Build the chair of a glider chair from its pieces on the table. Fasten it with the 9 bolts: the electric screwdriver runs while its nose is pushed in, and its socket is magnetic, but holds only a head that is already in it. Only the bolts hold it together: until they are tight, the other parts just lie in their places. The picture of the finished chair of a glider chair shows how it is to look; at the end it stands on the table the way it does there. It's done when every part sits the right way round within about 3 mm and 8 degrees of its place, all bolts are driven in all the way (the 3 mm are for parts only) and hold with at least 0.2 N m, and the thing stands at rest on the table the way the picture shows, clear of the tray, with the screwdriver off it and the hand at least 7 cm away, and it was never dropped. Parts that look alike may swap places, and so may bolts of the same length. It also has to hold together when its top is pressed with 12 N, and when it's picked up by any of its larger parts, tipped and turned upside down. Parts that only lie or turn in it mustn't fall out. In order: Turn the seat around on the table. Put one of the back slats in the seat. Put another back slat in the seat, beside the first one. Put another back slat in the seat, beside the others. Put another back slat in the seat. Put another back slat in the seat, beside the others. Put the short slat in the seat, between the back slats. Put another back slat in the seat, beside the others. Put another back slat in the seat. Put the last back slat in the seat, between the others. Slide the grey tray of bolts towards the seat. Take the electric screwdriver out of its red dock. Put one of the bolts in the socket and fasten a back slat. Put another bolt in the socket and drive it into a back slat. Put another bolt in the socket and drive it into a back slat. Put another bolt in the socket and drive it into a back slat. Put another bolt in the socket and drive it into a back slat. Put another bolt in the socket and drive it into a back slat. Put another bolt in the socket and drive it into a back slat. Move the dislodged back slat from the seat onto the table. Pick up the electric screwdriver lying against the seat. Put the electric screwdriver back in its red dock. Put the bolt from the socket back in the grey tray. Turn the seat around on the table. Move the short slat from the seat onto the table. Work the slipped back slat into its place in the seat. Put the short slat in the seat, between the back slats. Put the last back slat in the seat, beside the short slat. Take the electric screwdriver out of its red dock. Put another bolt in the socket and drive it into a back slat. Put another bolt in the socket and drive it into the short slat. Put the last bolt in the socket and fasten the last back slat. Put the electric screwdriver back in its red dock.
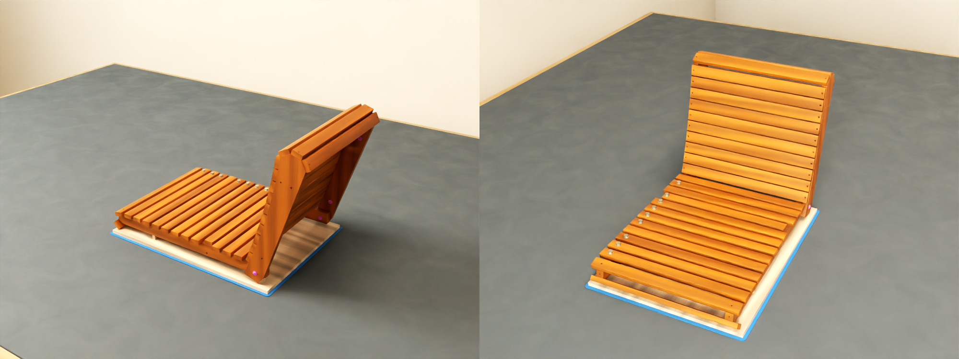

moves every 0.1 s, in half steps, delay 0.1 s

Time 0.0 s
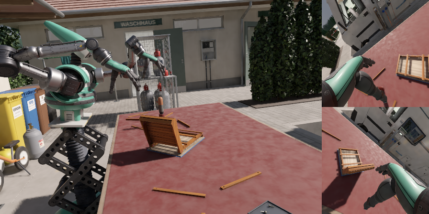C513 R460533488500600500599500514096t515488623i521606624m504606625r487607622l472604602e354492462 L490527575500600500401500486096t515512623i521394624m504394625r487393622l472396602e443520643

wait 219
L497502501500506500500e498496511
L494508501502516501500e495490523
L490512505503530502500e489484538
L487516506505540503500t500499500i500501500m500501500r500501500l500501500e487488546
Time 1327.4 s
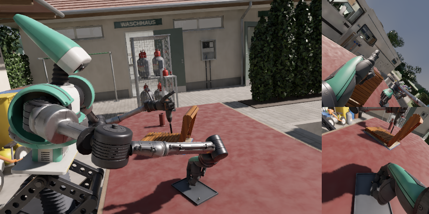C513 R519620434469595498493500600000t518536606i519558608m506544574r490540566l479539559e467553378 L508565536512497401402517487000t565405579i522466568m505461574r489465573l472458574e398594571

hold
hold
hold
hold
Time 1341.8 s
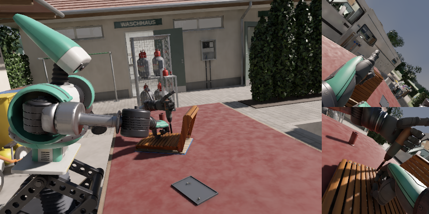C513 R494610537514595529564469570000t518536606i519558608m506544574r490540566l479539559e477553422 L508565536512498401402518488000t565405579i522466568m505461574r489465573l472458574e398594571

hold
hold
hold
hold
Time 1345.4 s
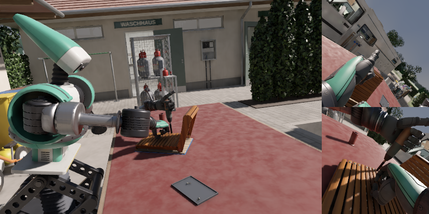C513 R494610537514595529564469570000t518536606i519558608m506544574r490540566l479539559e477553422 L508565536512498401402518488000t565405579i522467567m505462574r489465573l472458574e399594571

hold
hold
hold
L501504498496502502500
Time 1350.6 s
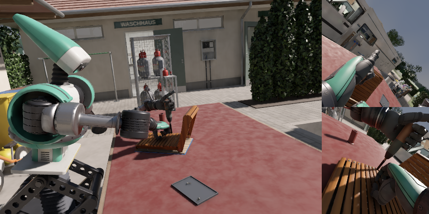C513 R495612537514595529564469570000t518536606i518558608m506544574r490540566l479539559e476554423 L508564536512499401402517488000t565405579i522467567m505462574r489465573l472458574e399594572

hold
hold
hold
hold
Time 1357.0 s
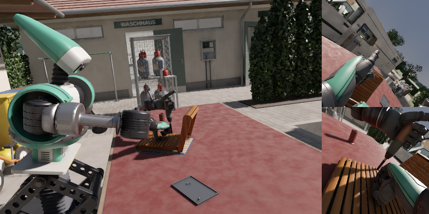C513 R495612537514595529564469570000t517536606i518559608m506544574r490540566l479540559e476554423 L509564536512500401402518488000t565405580i522467564m505462571r489465570l472460573e399593572

Rt501500500
hold
hold
hold
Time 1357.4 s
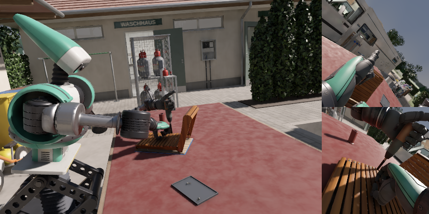C513 R495612537514595529564469570000t518536606i518559608m506544574r490540566l479540559e476554423 L509564536512500401402518488000t565405580i522467564m505462571r489465570l472460573e399593572

hold
hold
hold
hold
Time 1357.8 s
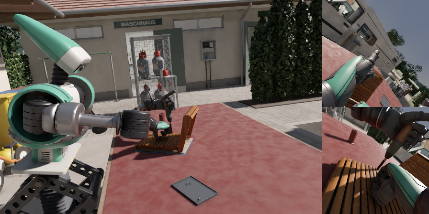C513 R495612537514595529564469570000t518536606i518559608m506544574r490540566l479540559e476554423 L509564536512500401402518488000t565405580i522467564m505462571r489465570l472460573e399593572

hold
Rt500500499
hold
hold
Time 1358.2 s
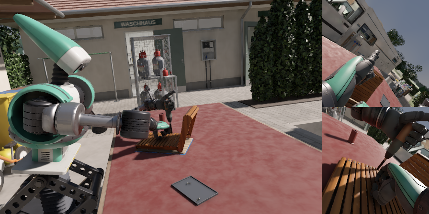C513 R495612537514595529564469570000t518536606i518559608m506544574r490540566l479540559e476554423 L508564536512500401402518488000t565405580i522467564m505462571r489465570l472460573e399593572

hold
hold
hold
Rt499500500
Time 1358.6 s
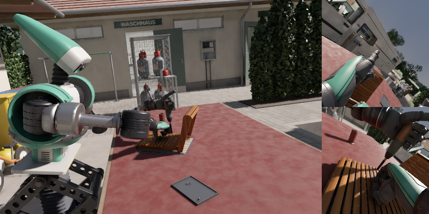C513 R495612537514595529564469570000t518536605i518559608m506544574r490540566l479540559e476554423 L508564536512500401402518488000t565405580i522467564m505462571r489465570l472460573e399593572

hold
hold
hold
hold
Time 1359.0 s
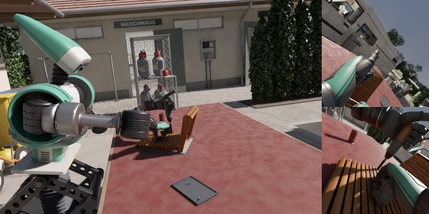C513 R495612537514595529564469570000t517536605i518559608m506544574r490540566l479540559e476554423 L508564536512500401402518488000t565405580i522467564m505462571r489465570l472460573e399593572

hold
hold
Rt500500501
hold
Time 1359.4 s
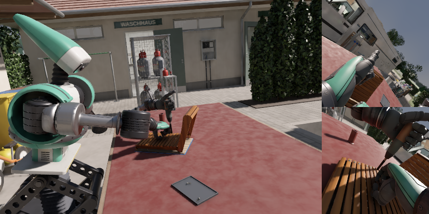C513 R495612537514595529564469570000t517536605i518559608m506544574r490540566l479540559e476554423 L508564536512500401402518488000t565405580i522467564m505462571r489465570l472460573e399593572

hold
Rt501500500
hold
hold
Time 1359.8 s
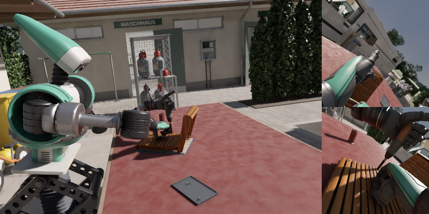C513 R495612537514595529564469570000t517536606i518559608m506544574r490540566l479540559e476554423 L509564536512500401402518488000t565405580i522467564m505462571r489465570l472460573e399593572

hold
hold
hold
hold
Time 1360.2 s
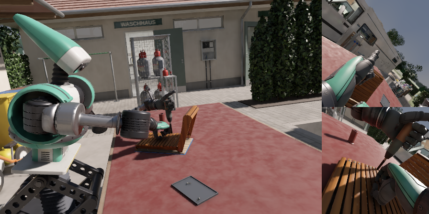C513 R495612537514595529564469570000t518536606i518559608m506544574r490540566l479540559e476554423 L509564536512500401402518488000t565405580i522467564m505462571r489465570l472460573e399593572

hold
hold
hold
hold
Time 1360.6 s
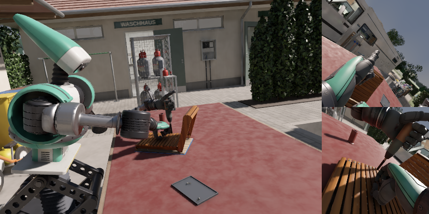C513 R495612537514595529564469570000t518536606i518559608m506544574r490540566l479540559e476554423 L509564536512500401402518488000t565405580i522467565m505462571r489465570l472460573e399593572

hold
hold
Rt499500500
hold
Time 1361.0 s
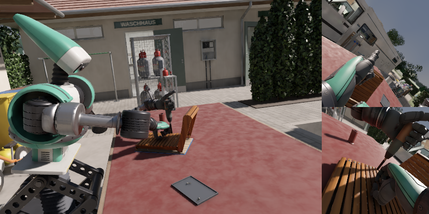C513 R495612537514595529564469570000t518536606i518559608m506544574r490540566l479540559e476554423 L509564536512500401402518488000t565405580i522467565m505462571r489465570l472460573e399593572

hold
hold
hold
hold
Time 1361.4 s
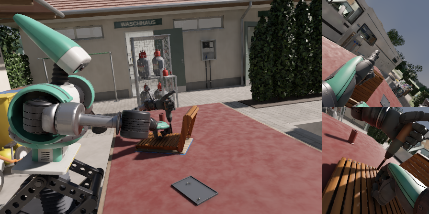C513 R495612537514595529564469570000t517536606i518559608m506544574r490540566l479540559e476554423 L508564536512500401402518488000t565405580i522467565m505462571r489465570l472460573e399593572

hold
hold
hold
Rt500499499
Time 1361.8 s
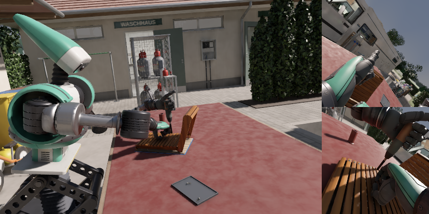C513 R495612537514595529564469570000t517536606i518559608m506544574r490540566l479540559e476554423 L508564536512500401402518488000t565405580i522467565m505462571r489465570l472460573e399593572

hold
hold
hold
hold
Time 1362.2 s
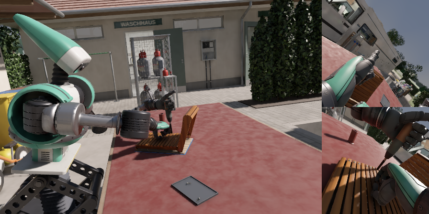C513 R495612537514595529564469570000t517536605i518559608m506544574r490540566l479540559e476554423 L509564536512500401402518488000t565405580i522467565m505462571r489465570l472460573e399593572

hold
Rt501500501
hold
hold
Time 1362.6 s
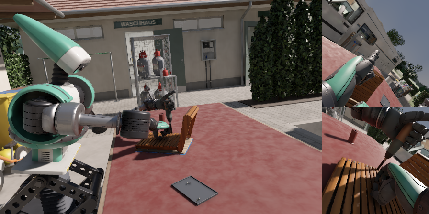C513 R495612537514595529564469570000t518536605i518559608m506544574r490540566l479540559e476554423 L509564536512500401402518488000t565405580i522467565m505462571r489465570l472460573e399593572

hold
hold
hold
hold
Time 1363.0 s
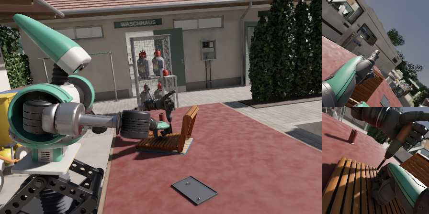C513 R495612537514595529564469570000t518536605i518559608m506544574r490540566l479540559e476554423 L509564536512500401402518488000t565405580i522467565m505462571r489465570l472460573e399593572

hold
hold
hold
hold
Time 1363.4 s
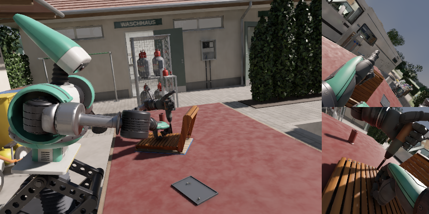C513 R495612537514595529564469570000t518536605i518559608m506544574r490540566l479540559e476554423 L508564536512500401402518488000t565405580i522467565m505462571r489465570l472460573e399593572

Rt499500500
hold
hold
hold
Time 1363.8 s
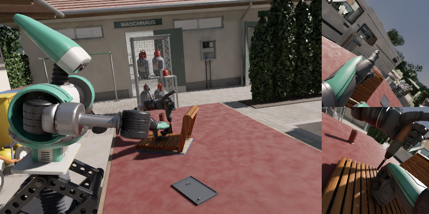C513 R495612537514595529564469570000t517536605i518559608m506544574r490540566l479540559e476554423 L508564536512500401402518488000t565405580i522467565m505462571r489465570l472460573e399593572

hold
hold
Rt500500501
hold
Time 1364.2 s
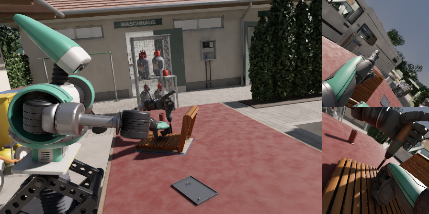C513 R495612537514595529564469570000t517536605i518559608m506544574r490540566l479540559e476554423 L508564536512500401402518488000t565405580i522467565m505462571r489465570l472460573e399593572

hold
hold
hold
hold
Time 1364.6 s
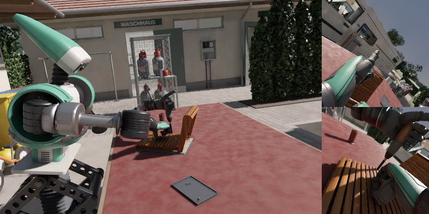C513 R495612537514595529564469570000t517536606i518559608m506544574r490540566l479540559e476554423 L508564536512500401402518488000t565405580i522467565m505462571r489465570l472460573e399593572

hold
Rt501499500
Rt501499499
hold
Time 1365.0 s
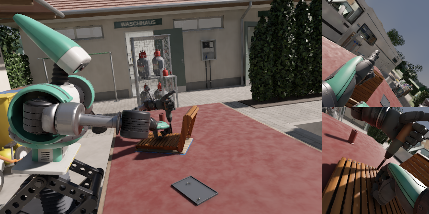C513 R495612537514595529564469570000t518536606i518559608m506544574r490540566l479540559e476554423 L508564536512500401402518488000t565405580i522467565m505462571r489465570l472460573e399593572

hold
hold
hold
Rt500500501
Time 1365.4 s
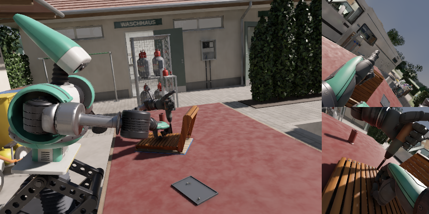C513 R495612537514595529564469570000t518536605i518559608m506544574r490540566l479540559e476554423 L509564536512500401402518488000t565405580i522467565m505462571r489465570l472460573e399593572

hold
hold
hold
hold
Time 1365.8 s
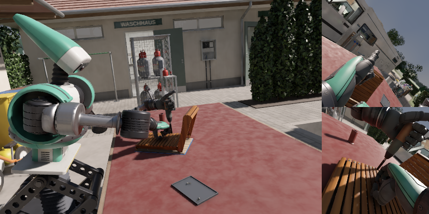C513 R495612537514595529564469570000t518536606i518559608m506544574r490540566l479540559e476554423 L508564536512500401402518488000t565405580i522467565m505462571r489465570l472460573e399593572

hold
hold
Rt499500500
hold
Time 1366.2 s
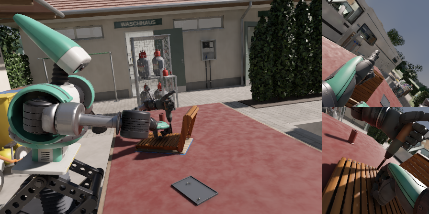C513 R495612537514595529564469570000t518536606i518559608m506544574r490540566l479540559e476554423 L508564536512500401402518488000t565405580i522467565m505462571r489465570l472460573e399593572

hold
hold
hold
hold
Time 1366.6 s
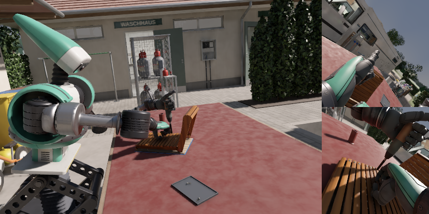C513 R495612537514595529564469570000t517536606i518559608m506544574r490540566l479540559e476554423 L508564536512500401402518488000t565405580i522467565m505462571r489465570l472460573e399593572

Rt500499500
hold
hold
hold
